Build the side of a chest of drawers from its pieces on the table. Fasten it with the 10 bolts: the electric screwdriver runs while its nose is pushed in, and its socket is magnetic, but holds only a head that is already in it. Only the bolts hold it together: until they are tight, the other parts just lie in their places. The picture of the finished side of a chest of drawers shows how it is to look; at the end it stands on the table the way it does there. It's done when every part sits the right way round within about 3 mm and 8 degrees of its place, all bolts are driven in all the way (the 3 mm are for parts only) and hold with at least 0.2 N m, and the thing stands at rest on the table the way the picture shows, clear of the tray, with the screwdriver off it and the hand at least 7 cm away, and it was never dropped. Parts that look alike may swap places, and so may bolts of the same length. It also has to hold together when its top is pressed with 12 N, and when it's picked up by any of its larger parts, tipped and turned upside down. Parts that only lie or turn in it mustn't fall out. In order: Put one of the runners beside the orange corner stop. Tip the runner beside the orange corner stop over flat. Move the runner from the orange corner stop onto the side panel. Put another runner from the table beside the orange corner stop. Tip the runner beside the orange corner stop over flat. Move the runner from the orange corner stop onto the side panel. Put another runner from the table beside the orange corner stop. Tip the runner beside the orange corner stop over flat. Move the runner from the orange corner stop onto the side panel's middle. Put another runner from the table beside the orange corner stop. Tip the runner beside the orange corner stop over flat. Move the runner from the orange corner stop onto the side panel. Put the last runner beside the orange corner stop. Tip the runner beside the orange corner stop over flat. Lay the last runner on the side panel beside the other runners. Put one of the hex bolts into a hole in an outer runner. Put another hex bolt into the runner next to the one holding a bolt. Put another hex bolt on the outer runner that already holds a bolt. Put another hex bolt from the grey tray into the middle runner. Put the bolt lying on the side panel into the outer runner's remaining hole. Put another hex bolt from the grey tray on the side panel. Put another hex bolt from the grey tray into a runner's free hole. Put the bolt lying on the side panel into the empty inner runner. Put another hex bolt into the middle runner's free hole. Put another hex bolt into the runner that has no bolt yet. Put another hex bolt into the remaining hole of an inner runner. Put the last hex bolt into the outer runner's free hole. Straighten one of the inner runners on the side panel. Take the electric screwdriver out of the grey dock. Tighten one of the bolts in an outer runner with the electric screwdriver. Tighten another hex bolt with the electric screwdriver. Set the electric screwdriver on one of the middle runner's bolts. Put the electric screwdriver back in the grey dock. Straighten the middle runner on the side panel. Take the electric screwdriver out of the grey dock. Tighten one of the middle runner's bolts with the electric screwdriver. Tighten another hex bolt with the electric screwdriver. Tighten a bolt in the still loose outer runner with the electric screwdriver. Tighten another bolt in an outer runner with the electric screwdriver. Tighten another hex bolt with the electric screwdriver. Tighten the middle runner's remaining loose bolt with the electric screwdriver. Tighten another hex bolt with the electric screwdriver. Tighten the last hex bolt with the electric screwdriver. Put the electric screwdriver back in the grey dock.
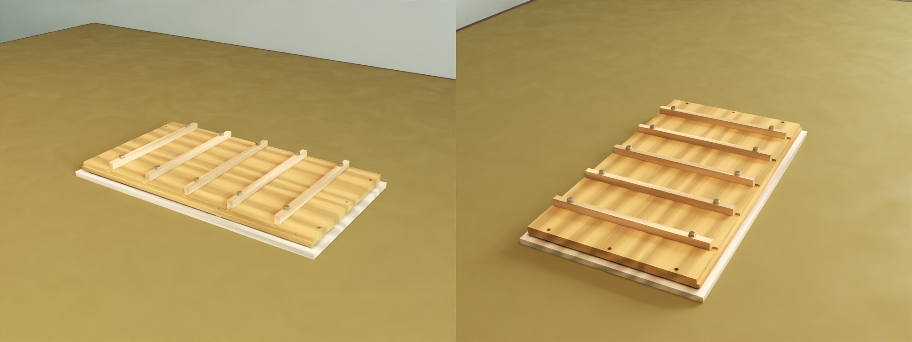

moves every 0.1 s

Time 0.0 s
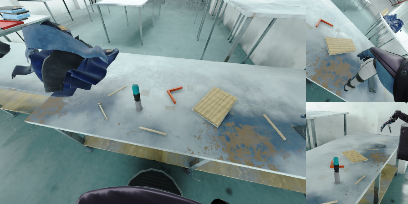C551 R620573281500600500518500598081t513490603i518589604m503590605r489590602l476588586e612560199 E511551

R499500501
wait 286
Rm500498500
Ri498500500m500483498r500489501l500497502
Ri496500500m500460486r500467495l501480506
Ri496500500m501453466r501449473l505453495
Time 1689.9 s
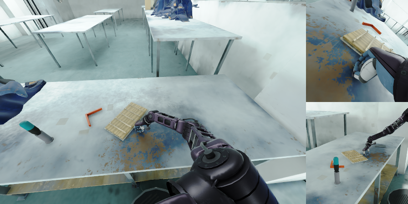C545 R475675348493597478406501534000t515533590i516543591m506537560r492534553l482533548e546609310 E466544

R499501499501500500500
hold
hold
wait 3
Rt500499500i500501500
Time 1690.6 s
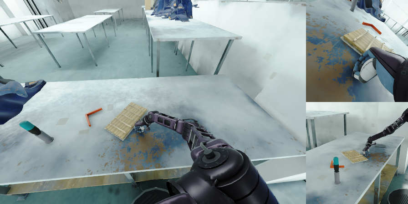C545 R474676348493597478406500534000t515533590i516543591m506537560r492534553l482533548e546609310 E466544

Rt500497500i500503500
Rt500495500i499505500
R500499499t500495500i499508500m500500501r500500501l500500501
Rt500496500
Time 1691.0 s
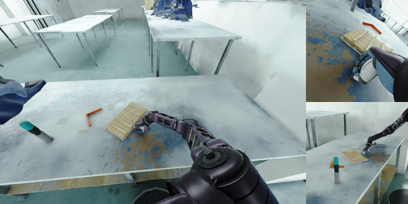C545 R474676348493597478406500534001t515529590i515548591m506537560r492534553l482533549e546609309 E466544

Rm500500502r500500502
hold
Rl500500501
hold
hold
Rm499500500
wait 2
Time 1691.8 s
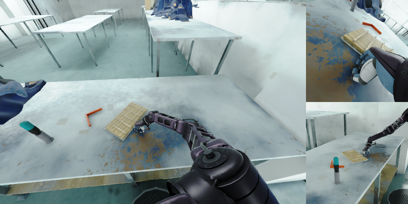C545 R475676348493597478406500534005t515527590i515552591m505537562r492534555l482533550e546609309 E466544

R499497500
R500494501t500502500i500498500
R502492504t500504499i500497499l500500499
R504491506t501510496i502491496m500500498r500500498l500500498
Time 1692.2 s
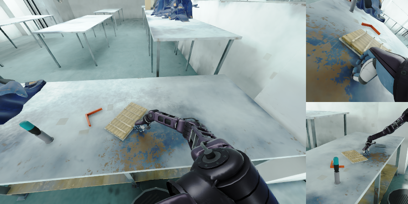C545 R475673349493597479406500534001t515529590i515550591m505537562r492534555l482533550e547608310 E466544

R505491508t502515492i503486492m500500497l501500498
R506492509t500497502i499502502m500500501r500500501l500500501
R505495507m500500502
hold
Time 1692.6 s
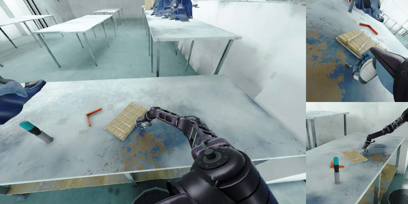C545 R477671353493597478406500534000t515530590i515549591m505537562r492534556l482533550e547607311 E466544

hold
hold
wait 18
R498501498
R496503495500501500500
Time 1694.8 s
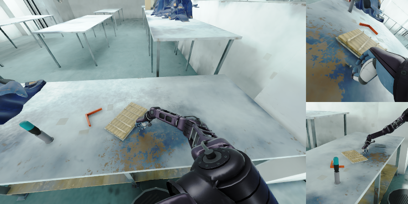C545 R477671352493597478406500534002t515528591i515550592m505537562r492534556l482533550e547607311 E466544

R495504493500503500500
R495505491500503500500
R495505491500503500500
R495506492500503500500
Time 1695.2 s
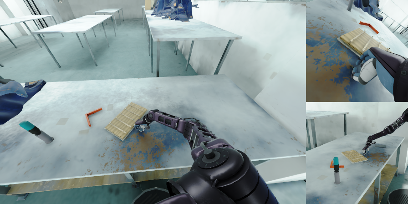C545 R475674349492597478408501538002t515528591i515550592m505537562r492534556l482533550e547608310 E466544

R496506495
R497506497500501500500
R498504498
R499503498
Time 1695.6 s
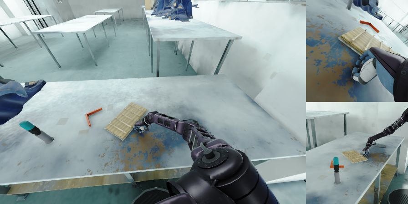C545 R474676348491597478408501539002t515528591i515550592m505537562r492534556l482533550e546610309 E466544

R500502499
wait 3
Ri500501500
Rt499500500
hold
Rt499500501
Rt499503501i500497501
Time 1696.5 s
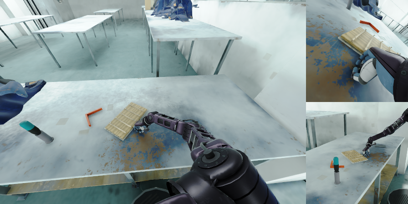C545 R474676348491597479408501539002t515529590i515550591m505537562r492534556l482533550e546610309 E466544

Rt500504501i501496501
Ri500495500
Rt500504500i500495500
Ri500496499
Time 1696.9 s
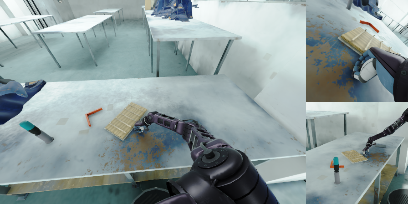C545 R474676348491597479408500539000t515533590i516545592m505537562r492534556l482533550e546610309 E466544

Rt500501500i500499500
R500501499t500500499i500498499m500500499r500500499l501500499
Rm500500498r500500498l501500498
Rt500501499i500497499m500500497r500500497
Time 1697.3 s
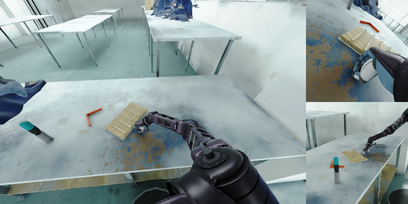C545 R474676348491597479408500539000t515533590i516544591m505537561r492534554l483533549e546610309 E466544

R500500499l500500498
Rm500500498r500500498l500500498
Rm500500498
Rr499501499e499505496
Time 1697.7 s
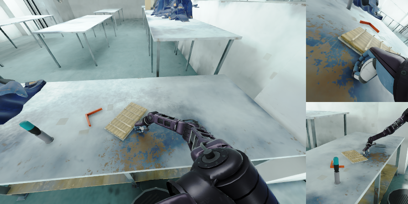C545 R474676348492597479408501539000t515533590i516544591m505537558r492534552l482533547e546610309 E466544

R500498499
R500495499i500499500
R499490499
R499486499i500499499m500500501
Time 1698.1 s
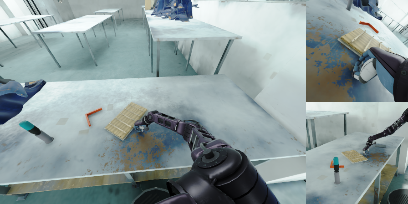C545 R474673348492597479408501539000t515533590i516544592m505537557r491534552l482533547e547610308 E466544

R499481499
R499477499
R500475499
R500476499
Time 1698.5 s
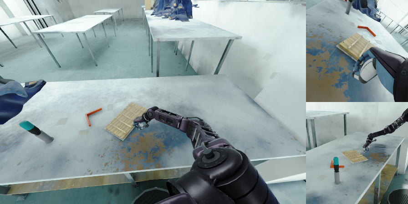C545 R474664348492597479408501539000t515533590i516544592m505537558r491534552l482533547e551607310 E466544

R500479499l500500501
R500483499
R500490499
hold
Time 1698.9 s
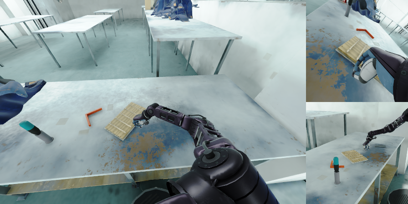C545 R474658348492597479408501539000t515533590i516544592m505537558r491534552l482533547e553605311 E466544

R499499499
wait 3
Rt501501500
hold
hold
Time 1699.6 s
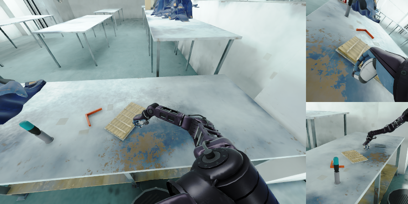C545 R474658348492597479408501539000t515533590i516544592m505537558r491534552l482533547e553605311 E466544

hold
hold
hold
hold
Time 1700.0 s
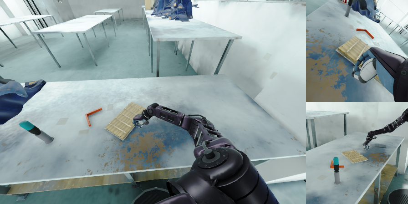C545 R474658348492597479408501539000t515533590i516544592m505537558r491534552l482533547e553605311 E466544

hold
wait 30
Rt499501500
hold
hold
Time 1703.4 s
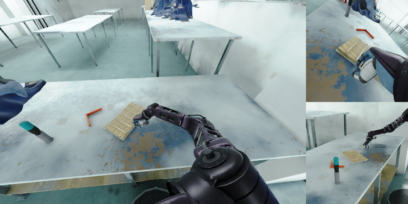C545 R474658348492597479408501539000t515533590i516544592m505537558r491534552l482533547e553605311 E466544

R498499499503500498500m500500501r500500501
R496499500506500497500
R494499501510500496500
R493499501512499495500m500500501
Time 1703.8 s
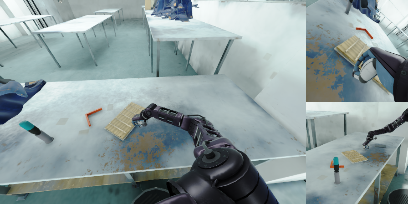C545 R473658349496599489408501539000t514533590i516544592m505536559r491534553l482533548e553605311 E466544

R492499502514499493500
R491499502516499493500r500500501l500500501
R490499502517499493500
R489498502517499492500
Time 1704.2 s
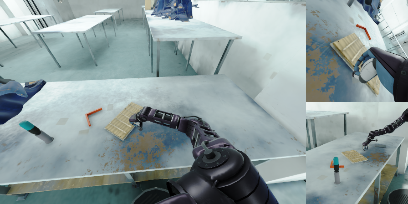C545 R469658351506599511408501538000t514533590i516544592m505536560r491534554l482533548e550606311 E466544

R489498502517499492500m500500501
R490499502517499492500
R491500502517499492500
R491499502517499492500
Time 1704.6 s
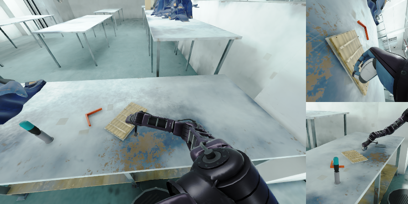C545 R466657353517592535407503537000t514533590i516544592m505536560r491534554l482533549e544610310 E466544

R490499502517499493500
R490499503517499493500
R491499503517499492500
R491499503518499492500t501500500
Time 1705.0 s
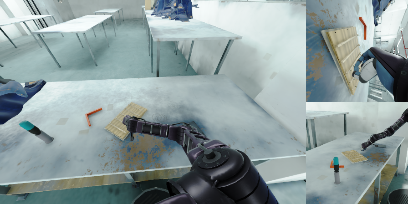C545 R462657355525579556407504537000t514533590i516544592m505536560r491534554l482533549e539613307 E466544

R490500502518499492500
R490500502517499492500i500499500
R491501502516499492500
R492502503516499493500
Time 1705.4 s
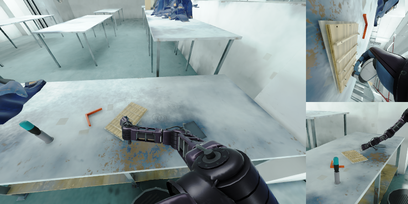C545 R459656357532560573407505536000t515533590i516544592m505536560r491534554l482533549e532616304 E466544

R492504502515499494500t499500500
R493505501513499495500
R495505501509500496500i500499499
R497506500506500497500
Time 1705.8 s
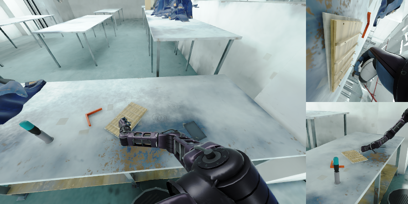C545 R456658359535545582407506537000t514533590i516544592m505536560r491534554l482533549e527618302 E466544

hold
R500502499501500499500
hold
hold
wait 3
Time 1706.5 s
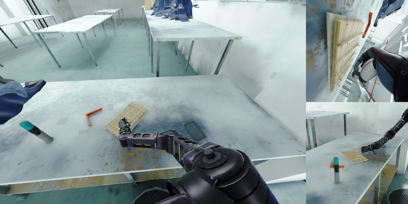C545 R456659359536543583407506537000t514533590i516544592m505536560r491534554l482533549e526618301 E466544

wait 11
Ri500499500
hold
hold
Ri500499499
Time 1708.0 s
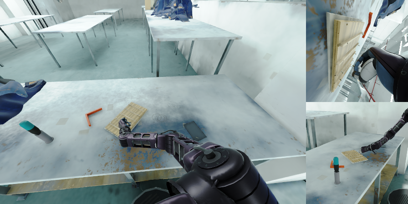C545 R456659359536543583407506537000t514533590i516544592m505536560r491534554l482533549e526618301 E466544

Rt500501500
hold
hold
hold
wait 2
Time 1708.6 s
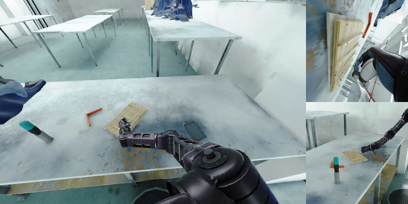C545 R456659359536543583407506537000t514533590i516544592m505536560r491534554l482533549e526618301 E466544

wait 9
R500502499501500500500
R500505499501500501500
R500509498502500501500
R500512498502500501500e496501498
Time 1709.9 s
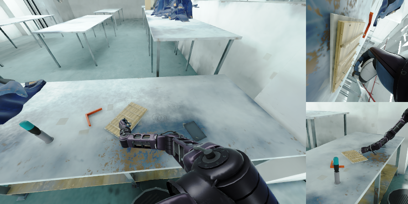C545 R456660359536542583407505537000t514533590i516544592m505536560r491534554l482533549e525619300 E466544

R499511498
R499508499501500501500
R499506499
R500504500501500500500
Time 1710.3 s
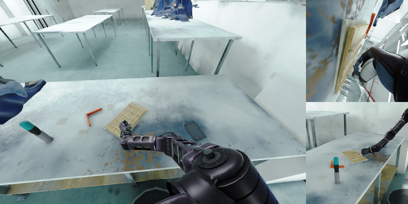C545 R456665358535541584407503537000t514533590i516544592m505536560r491534554l482533549e524619299 E466544

hold
hold
hold
hold
hold
hold
R500500499
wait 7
R499500499
R499501499
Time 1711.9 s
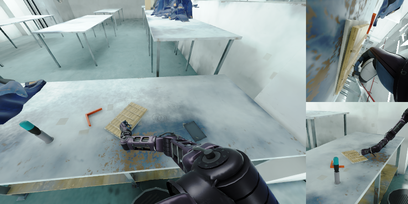C545 R456666358535540584407503537000t514533590i516544592m505536560r491534554l482533549e523619299 E466544

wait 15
R500500499
hold
hold
R499500499
hold
hold
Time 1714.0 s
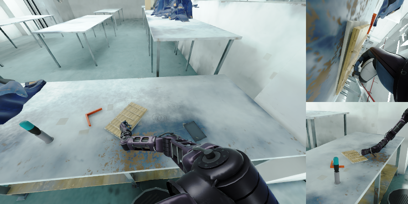C545 R456666358535540584407503537000t514533590i516544592m505536560r491534554l482533549e523619299 E466544

hold
hold
hold
hold
hold
hold
hold
hold
hold
hold
hold
hold
hold
R500499499
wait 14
R500502498
R500503498
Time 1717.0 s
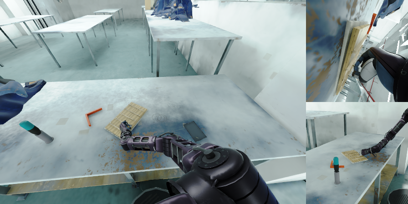C545 R456666358535540584407503537000t514533590i516544592m505536560r491534554l482533549e523620299 E466544

R500502498
hold
hold
hold
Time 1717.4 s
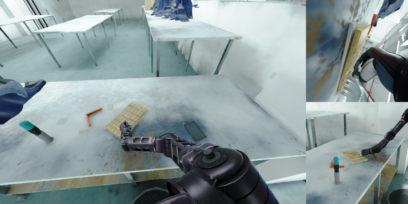C545 R456667358535540584407503537000t514533591i516543592m505536560r491534554l482533549e523620298 E466544

hold
hold
hold
hold
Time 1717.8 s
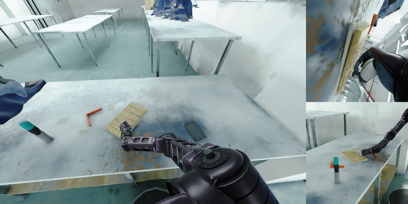C545 R456667358535540584407503537000t514533591i516543591m505536561r491534554l482533549e523620298 E466544

hold
hold
hold
hold
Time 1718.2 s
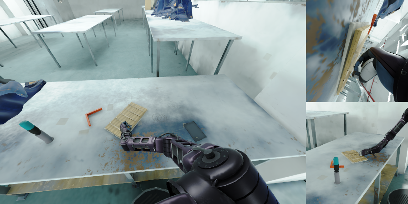C545 R456667358535540584407503537000t514533591i516543591m505536561r491534554l482533549e523620298 E466544

hold
hold
hold
hold
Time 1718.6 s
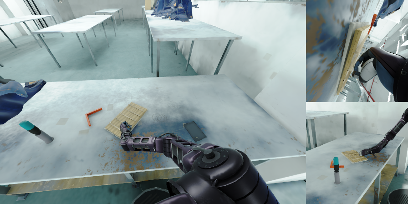C545 R456667358535540584407503537000t514533591i516543591m505536561r491534554l482533549e523620298 E466544

hold
hold
hold
hold
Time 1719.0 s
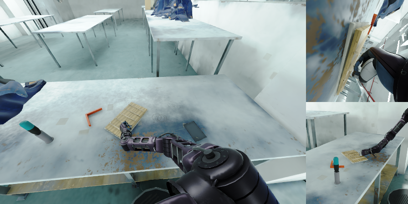C545 R456667358535540584407503537000t514533591i516543591m505536561r491534554l482533549e523620298 E466544

hold
hold
hold
hold
